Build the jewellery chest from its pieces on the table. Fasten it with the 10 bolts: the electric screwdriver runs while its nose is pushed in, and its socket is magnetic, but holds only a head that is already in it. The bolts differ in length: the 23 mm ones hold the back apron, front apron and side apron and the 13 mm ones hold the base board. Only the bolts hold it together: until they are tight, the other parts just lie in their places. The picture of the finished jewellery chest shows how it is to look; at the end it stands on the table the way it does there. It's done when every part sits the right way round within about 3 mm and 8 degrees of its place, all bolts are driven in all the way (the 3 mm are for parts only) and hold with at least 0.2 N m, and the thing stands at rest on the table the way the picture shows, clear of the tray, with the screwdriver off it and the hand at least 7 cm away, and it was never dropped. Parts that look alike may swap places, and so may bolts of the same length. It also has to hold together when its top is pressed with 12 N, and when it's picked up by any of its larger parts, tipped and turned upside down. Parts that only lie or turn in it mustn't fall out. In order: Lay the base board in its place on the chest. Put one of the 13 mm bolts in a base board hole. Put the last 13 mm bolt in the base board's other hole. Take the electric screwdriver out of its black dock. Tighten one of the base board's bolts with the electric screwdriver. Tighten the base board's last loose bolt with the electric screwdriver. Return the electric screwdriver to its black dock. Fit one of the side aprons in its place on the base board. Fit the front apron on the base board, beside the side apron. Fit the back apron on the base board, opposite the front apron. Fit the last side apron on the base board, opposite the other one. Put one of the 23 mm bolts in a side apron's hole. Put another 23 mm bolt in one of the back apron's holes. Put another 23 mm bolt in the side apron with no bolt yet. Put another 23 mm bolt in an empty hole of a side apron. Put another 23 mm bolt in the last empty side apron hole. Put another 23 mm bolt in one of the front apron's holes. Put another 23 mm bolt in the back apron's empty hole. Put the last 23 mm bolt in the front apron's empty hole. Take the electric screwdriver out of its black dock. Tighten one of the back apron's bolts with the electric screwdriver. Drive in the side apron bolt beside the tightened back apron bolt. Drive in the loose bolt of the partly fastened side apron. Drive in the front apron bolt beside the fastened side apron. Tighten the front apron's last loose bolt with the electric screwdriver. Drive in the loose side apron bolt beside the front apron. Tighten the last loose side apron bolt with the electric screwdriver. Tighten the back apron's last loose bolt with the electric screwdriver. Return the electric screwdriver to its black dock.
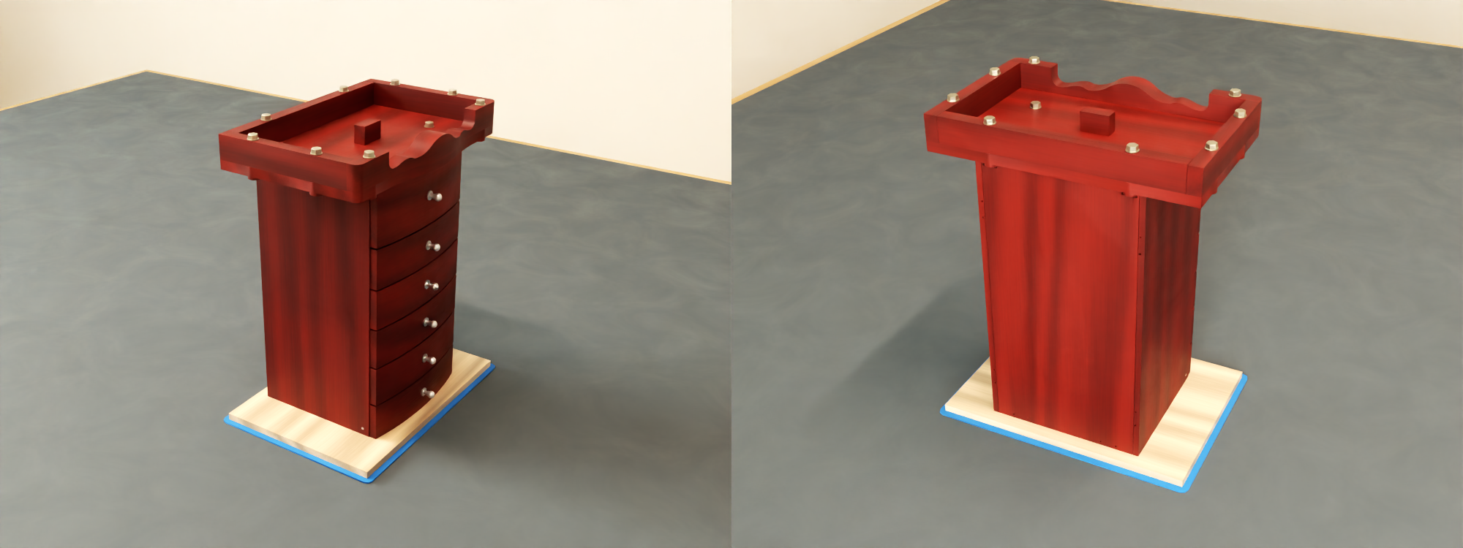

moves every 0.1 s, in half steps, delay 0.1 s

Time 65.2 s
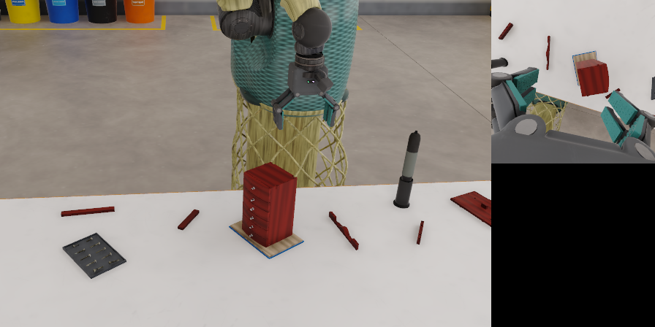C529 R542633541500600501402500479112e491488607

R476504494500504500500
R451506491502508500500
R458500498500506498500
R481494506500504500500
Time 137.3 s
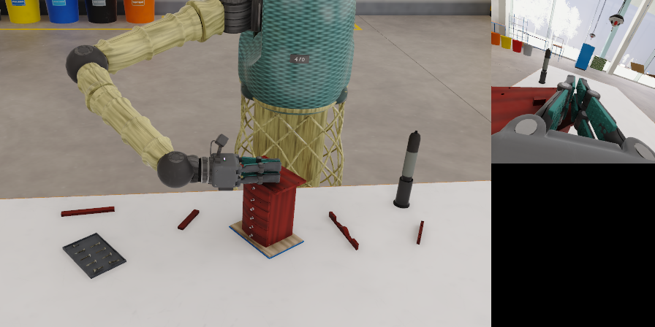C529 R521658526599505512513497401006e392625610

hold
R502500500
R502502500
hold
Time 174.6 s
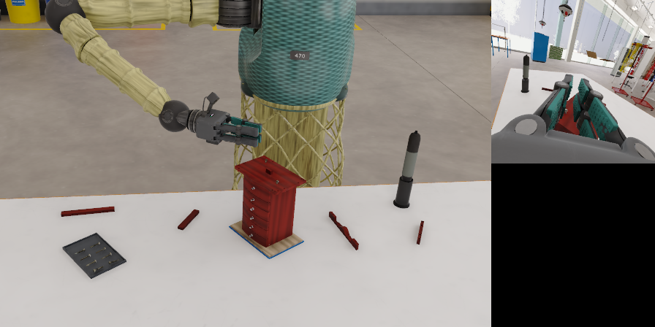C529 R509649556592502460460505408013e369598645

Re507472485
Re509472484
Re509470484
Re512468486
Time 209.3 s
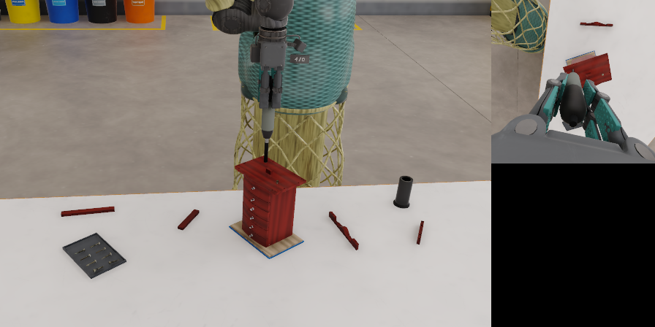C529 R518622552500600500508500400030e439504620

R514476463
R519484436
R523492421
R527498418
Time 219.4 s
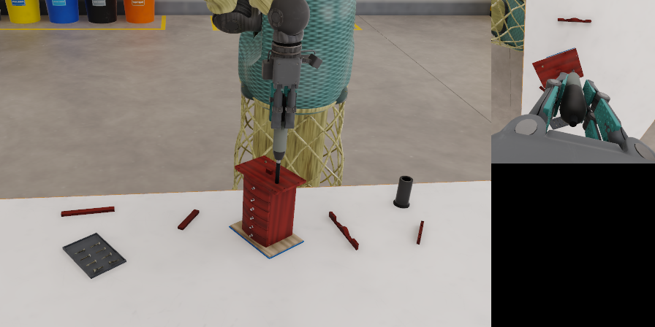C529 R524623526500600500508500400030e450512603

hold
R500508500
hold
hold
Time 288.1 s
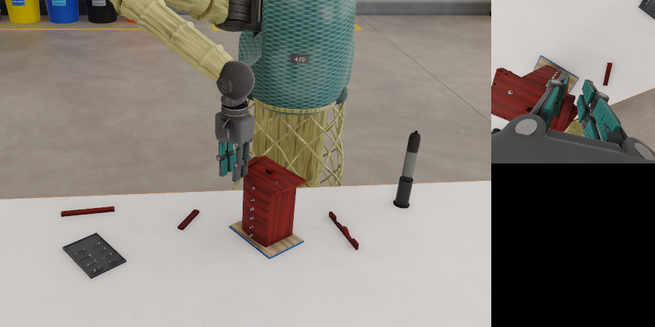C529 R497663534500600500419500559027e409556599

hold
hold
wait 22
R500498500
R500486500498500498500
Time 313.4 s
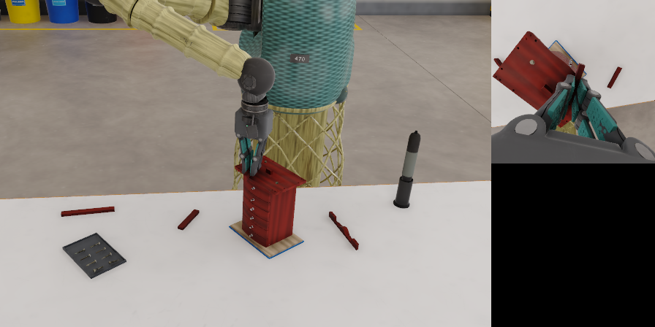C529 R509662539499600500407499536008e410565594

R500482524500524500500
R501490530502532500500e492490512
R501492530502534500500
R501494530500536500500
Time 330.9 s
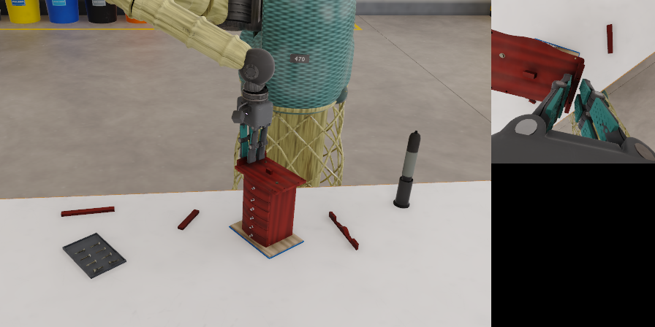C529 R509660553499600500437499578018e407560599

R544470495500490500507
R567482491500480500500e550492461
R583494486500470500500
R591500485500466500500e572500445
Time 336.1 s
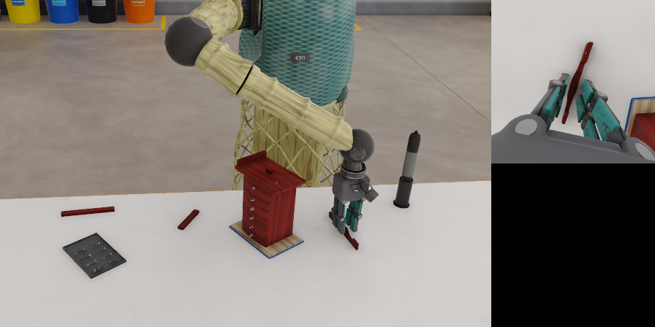C529 R573707543500600500405500468025e469592561

R500508500e500510500
R502508500
R500508500
R500506500
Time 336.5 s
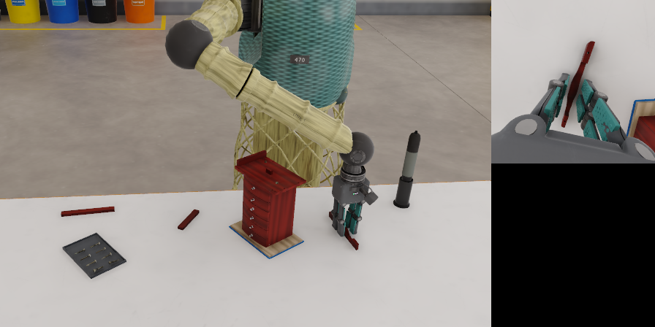C529 R573709543500600500405500468025e469594561

hold
hold
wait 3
R502500500500500500475
hold
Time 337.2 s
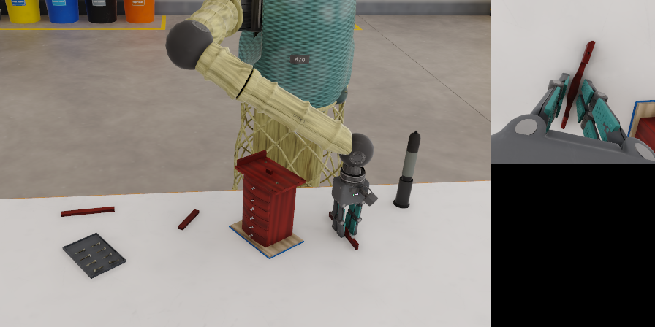C529 R573709543500600500405500468025e469594561

R500500502
hold
hold
hold
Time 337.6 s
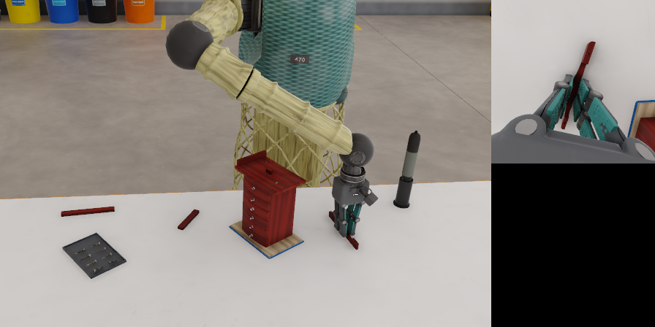C529 R573709543500600500405500468013e470594561

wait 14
R500492500
R500478500
R500460500500494500500e492478503
R500444500500484500500
R500438500500476500500e489466504
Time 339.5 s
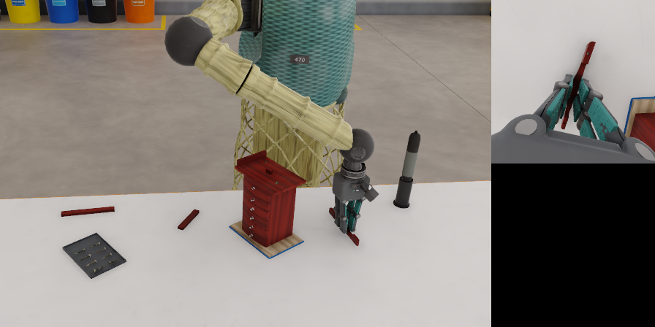C529 R573705543500600500406500466013e469591561

R500442500500468502500
R500454500500462500500e491478506
R500462500500462500500
R500460500500462500500
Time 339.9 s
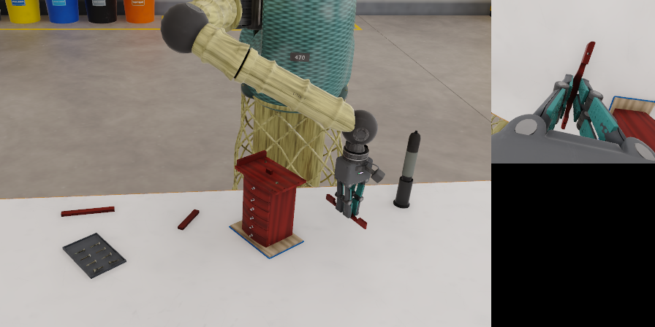C529 R573693543500600499416499446013e466584563

R502456500500462500500e492482503
R502460502500462502500
R500462500500462502500
R500462500500462500500e491486506
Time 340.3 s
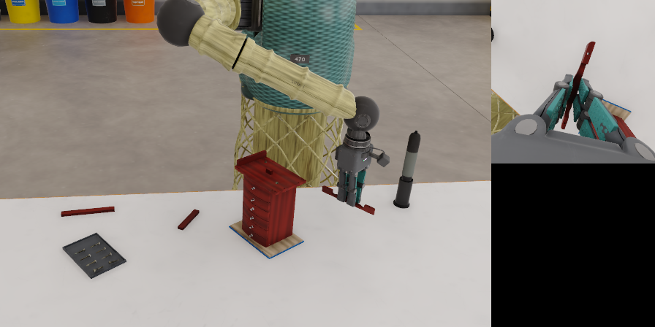C529 R573684543500600499435499424013e464580564

R500460500500462500500
R498460500500462500500
R498460500500462500500e489486504
R496462501502462500500
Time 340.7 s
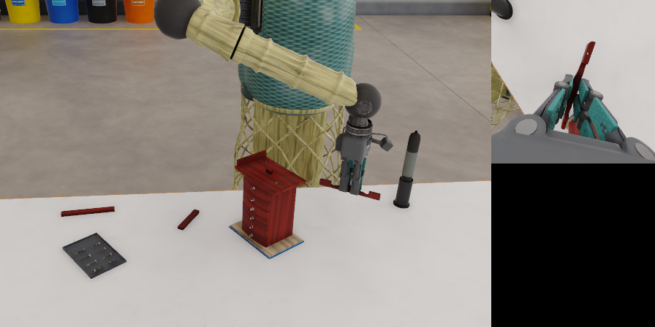C529 R573676543500600499459499409013e463576565

R494464499500462500500
R491464497500464500500e485488507
R489462498500462500500
R485464496500462502500
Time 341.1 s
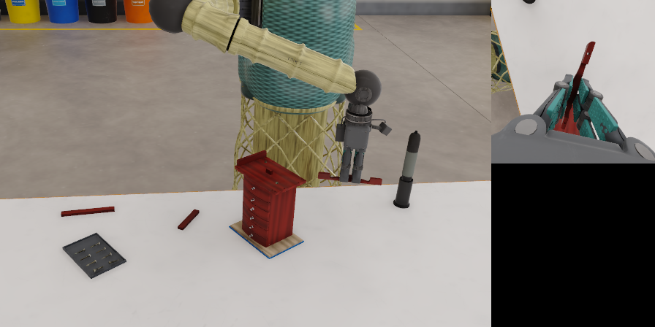C529 R572668543500600499487499401013e459573566

R481466495500462502500e477492508
R479468495500462500500
R475472494500462500500
R473474495500462500500e471496511
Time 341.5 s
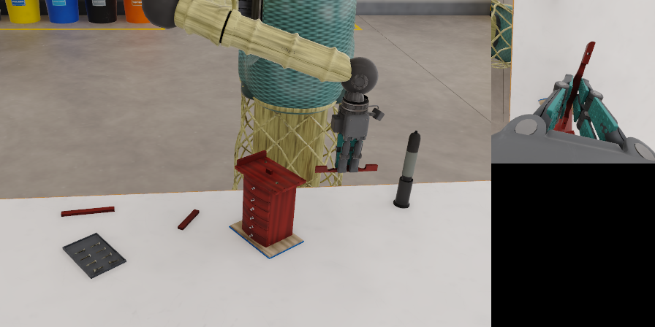C529 R568660542500600499516499401013e455571568

R473476495500462500500
R471478495500464500500
R467480496500464502500e469500511
R464484494500462502500
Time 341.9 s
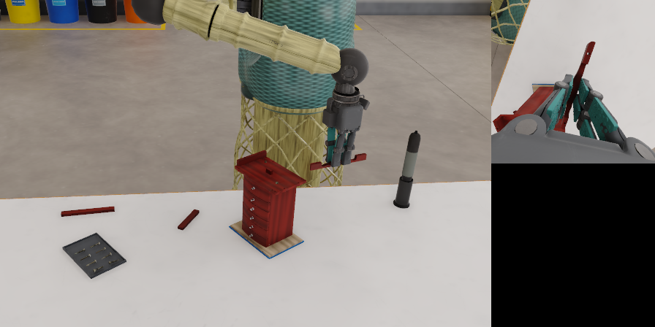C529 R562655540501600499543499410013e448569571

R466488492500462500500
R464488492500462500500
R464490492500462500500e466510512
R464494492500462500500
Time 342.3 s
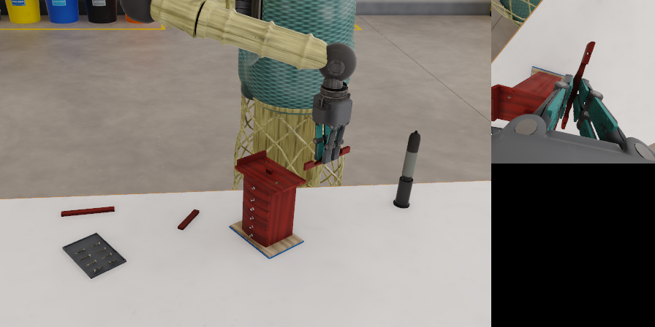C529 R554652539500600499567499425013e441570573

R464498492500462500500
R462498492500462502500e468508514
R462496494500462502500
R462498494500464500500
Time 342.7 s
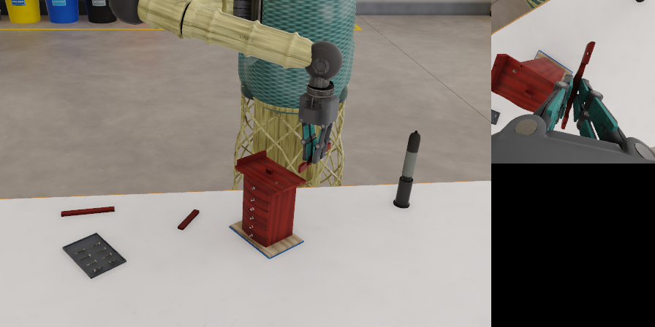C529 R546651537501600499585499448013e434572576

R462500492500462500500e468512516
R462500492500462500500
R462500492500462500500
R464498492500462500500e472508515
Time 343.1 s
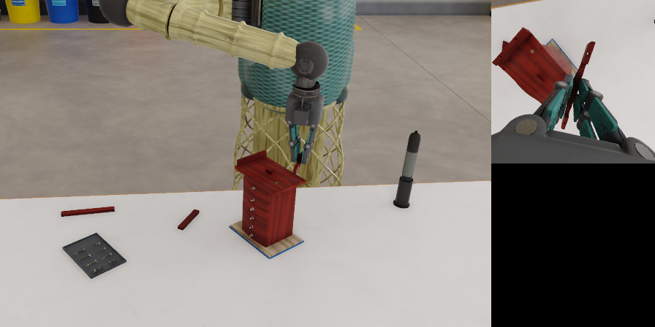C529 R537651536501600500597499474013e427574580

R464500492500462502500
R462500490500462502500
R462500490500464500500e470512517
R462500492500462500500
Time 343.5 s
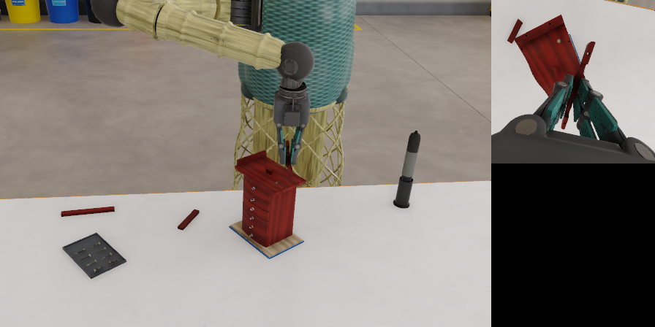C529 R529651534500600500600500503013e421575583

R462500494500462500500
R464500492500462500500e474510517
R464500492500462500500
R460502493500462500500
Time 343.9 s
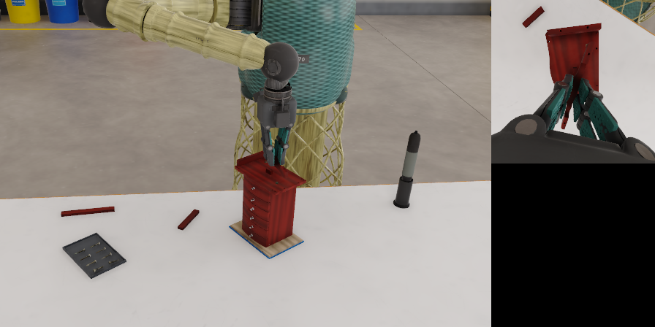C529 R521651532501600500595499531013e415578587

R456504491500464500500
R458512493500466500500e475516519
R470524493500474502500
R483532495500482502500
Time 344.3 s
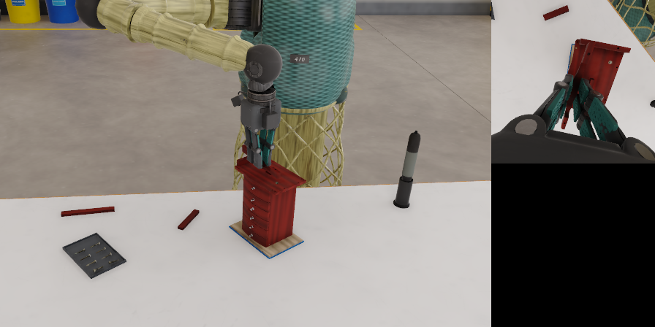C529 R512652530501600500583499556013e409580591

R494528499
R500524502498496500500
R502522502e498516498
R500518500500500500500
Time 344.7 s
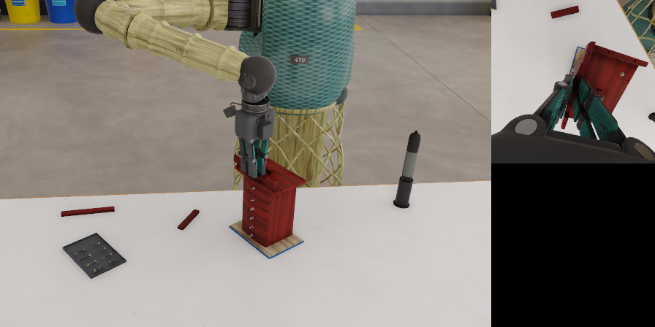C529 R509658530500600500578500563013e408582591

R500510500
hold
hold
hold
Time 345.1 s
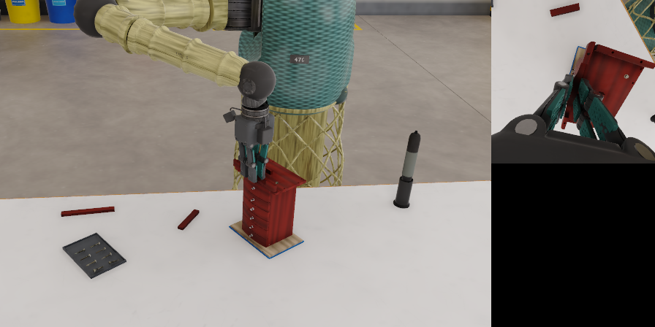C529 R509661530500600500578499563013e408584591

hold
hold
hold
hold
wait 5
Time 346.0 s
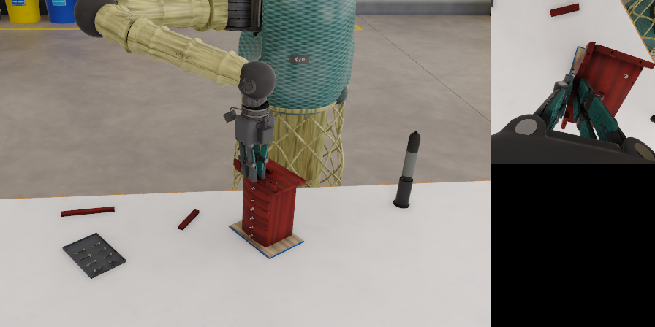C529 R509661530500600500578499563013e408584591

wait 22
R502500502
R504502501
R504502501
hold
R502500502
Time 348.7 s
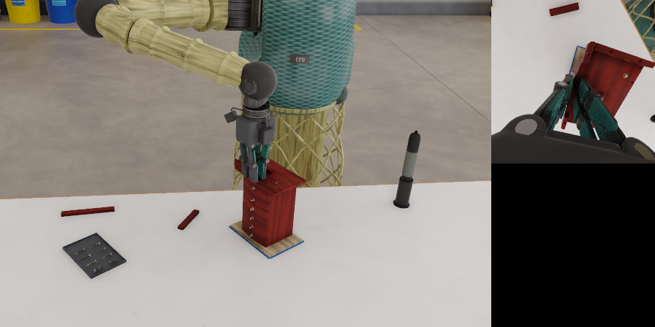C529 R510661530500600500578500563013e408584591

R502502502
R502502502
R502502502
hold
R500502500
R500504500
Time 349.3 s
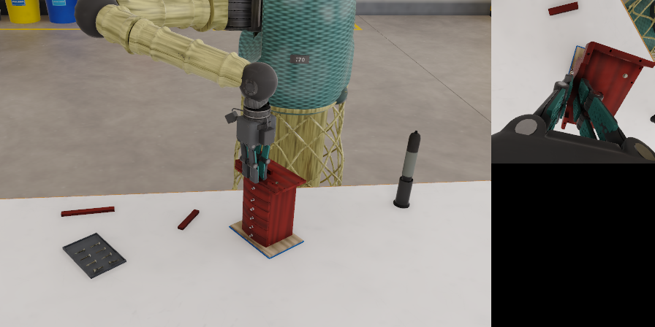C529 R510662530500600500578500563013e408585591

hold
R502504500
R502504500
hold
hold
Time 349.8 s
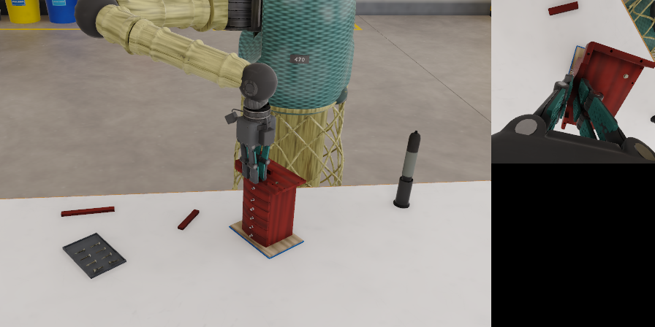C529 R510662530500600500578500563013e408585591

hold
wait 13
R500504500500500500514
R500502500500500500510
hold
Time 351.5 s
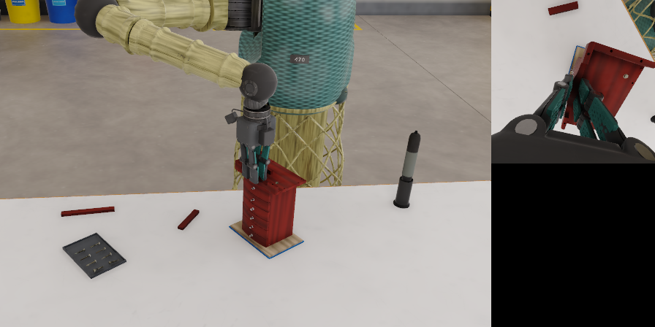C529 R510662530500600500578499563022e408585591

R502498500
hold
hold
hold
hold
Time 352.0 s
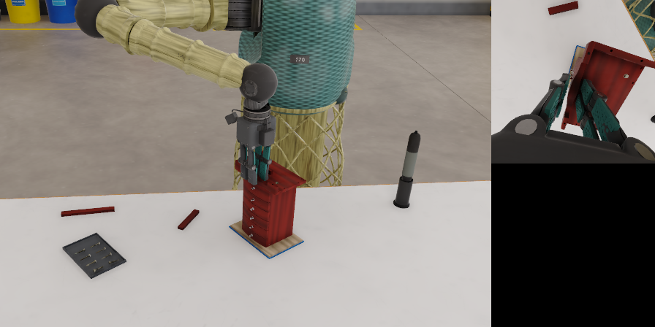C529 R510662530500600500578499563023e408585591

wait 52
R498488502
R496474503
R479466510500504500500e479490520
R456470516500510500505
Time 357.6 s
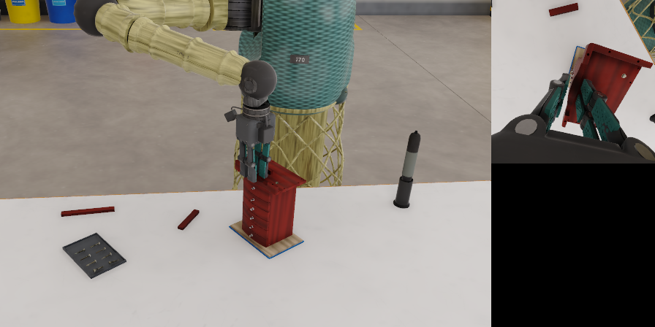C529 R510660530501600500578499563023e408583591

R437480521500520500500
R429490524500530500500e446502554
R429498524500536500500
R431500524500538500500
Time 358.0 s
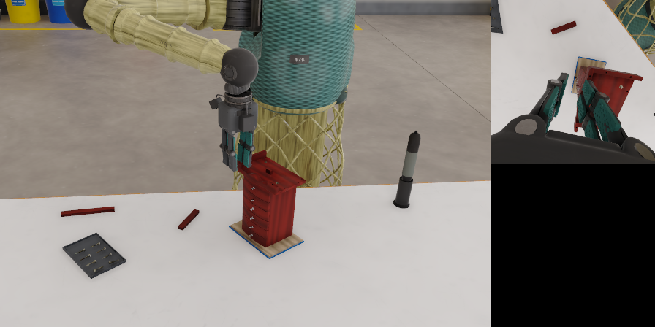C529 R497655535501600500586500551028e398582601

R433500522502538500500e454504552
R435500523502536500500
R435500521500536502500
R435500521500538502500e462510553
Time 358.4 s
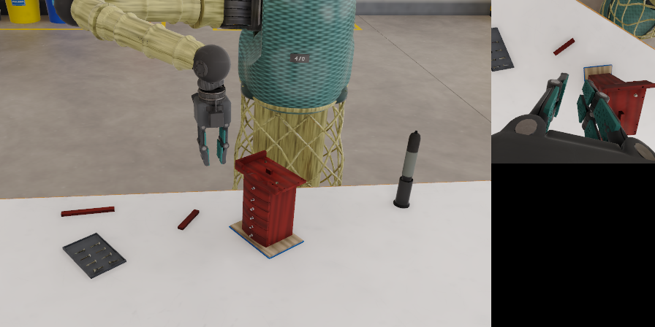C529 R483655540501600500597499525028e388583613

R435500523500538502500
R433502524502538500500
R435500521500536500500
R437504523500538502500e469514556
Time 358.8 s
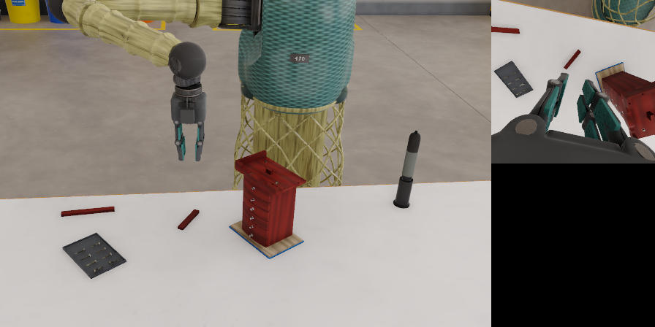C529 R468656544501600500600499496028e379585625

R439510523500538502500
R437516521500536500500
R437520521500536500500
R441528522502538500500
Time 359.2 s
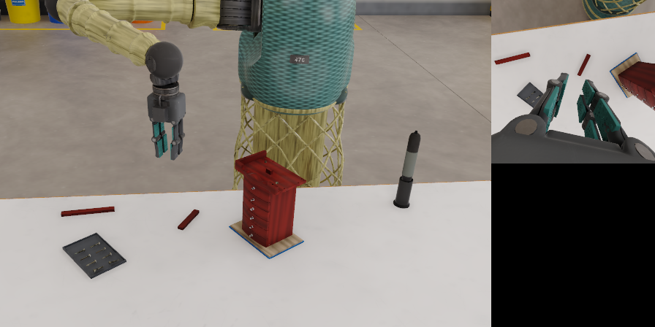C529 R454658549501600499595499469028e373588638

R445536520502538502500
R446542517500536502500
R450544517500536500500e485526541
R454546516500538500500
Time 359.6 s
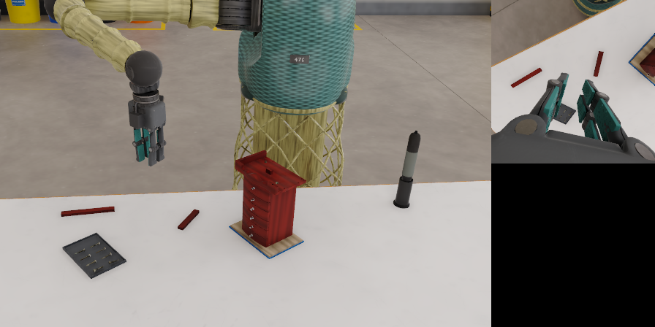C529 R441665553500600500583500443028e369591648

R456552514500538502500
R460554513500538502500
R462556515500538500500
R464556514498536500500
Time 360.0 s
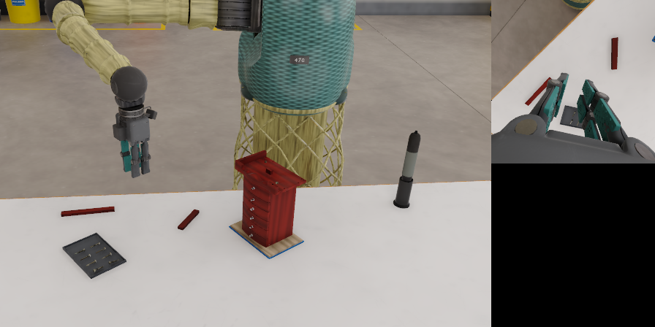C529 R431677556500600500563500422028e366596655

R466558514500536500500
R466558512500538500500
R466562512500534500500
R464568514500530502500
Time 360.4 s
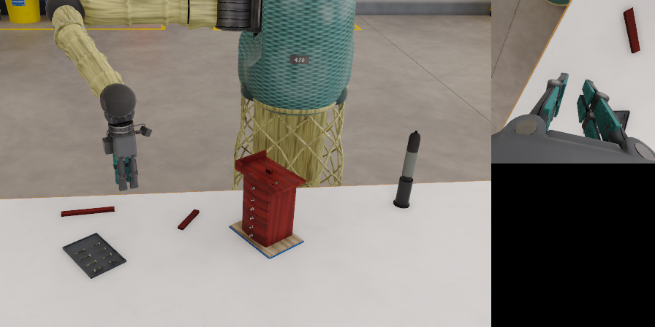C529 R424689559501600500539500408028e365599659

R469562511498522502500
R479550508498512500500
R489538506
R494528503e500512498
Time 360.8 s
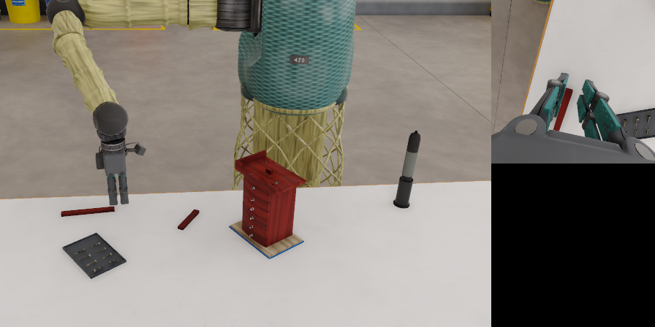C529 R417703562500600500523500403028e365601661

R500516500
hold
hold
hold
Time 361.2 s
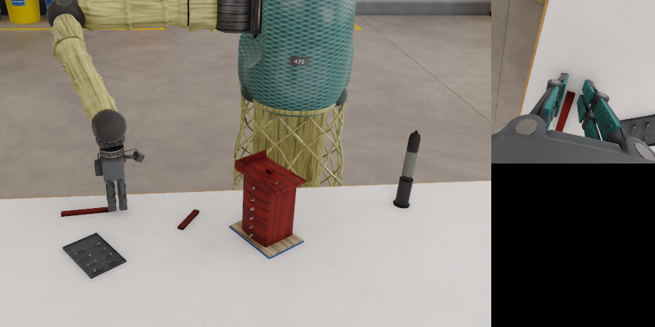C529 R416707562500600500523500403028e365603660

hold
hold
hold
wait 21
R502504500
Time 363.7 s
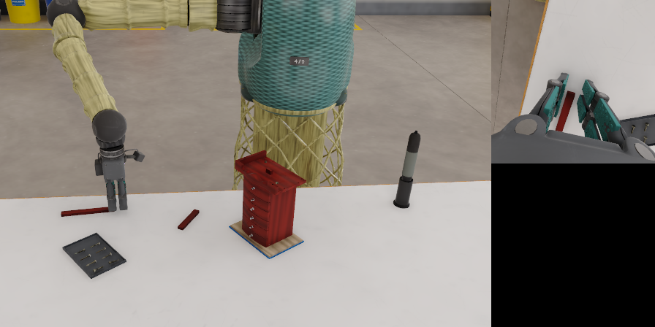C529 R416707562500600500523500403028e365603660

R502506500
R502508500
R500508502
R500508502
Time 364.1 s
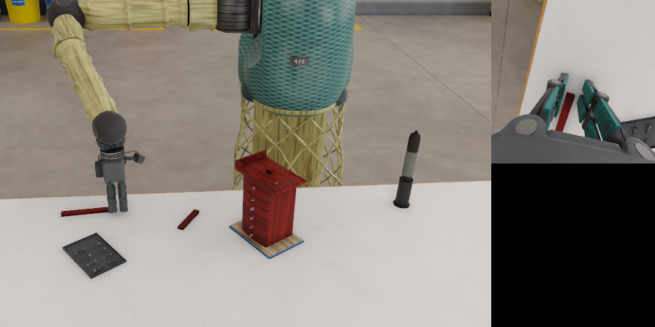C529 R416709562500600500523500403028e365603660

R502506500
hold
R502500500
hold
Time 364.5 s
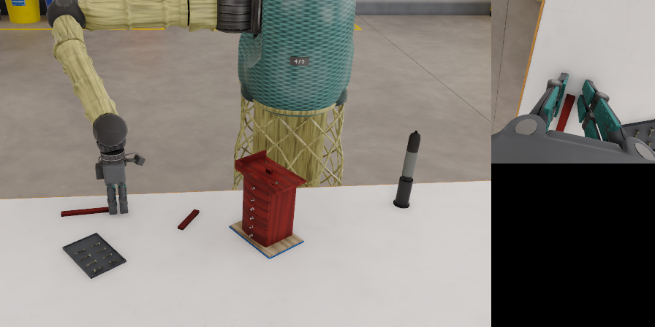C529 R416710562500600500523500403028e365603659

hold
hold
R500498500500500500472
hold
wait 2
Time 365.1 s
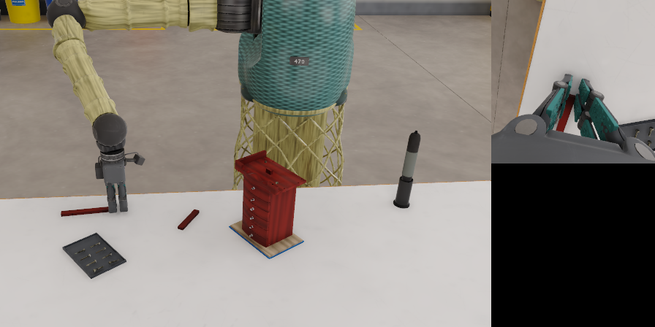C529 R416710562500600500523500403016e365603659

hold
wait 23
R502492500
R502476500
R502458500
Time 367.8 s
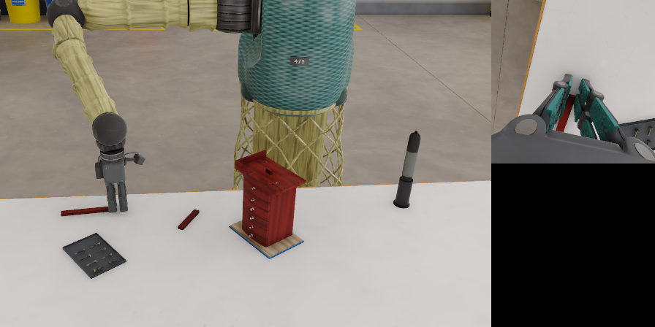C529 R416709562500600500523500403016e365603660

R500440502504502501500
R500424502509506503500
R500408502513508502500
R502400502517512503500
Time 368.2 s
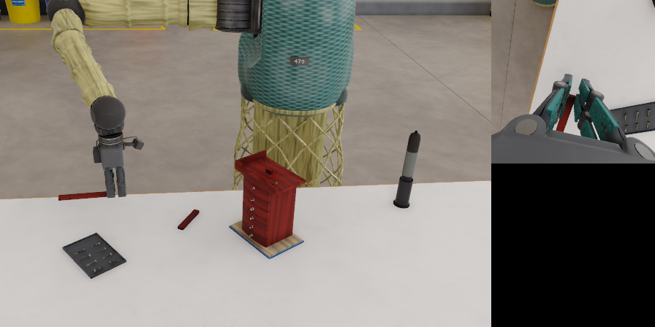C529 R416695562499600503520503402016e364601662

R500394502523516504500e506480479
R502392500527518504500
R504390499529518503500
R512390498529518503500e512466453
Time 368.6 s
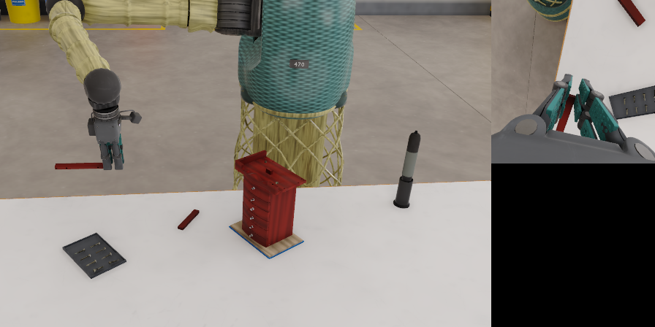C529 R416672562499598518508518402016e365597660

R522396496529518501500
R536402488528518499500
R552412481528518499500
R569422476530520499500
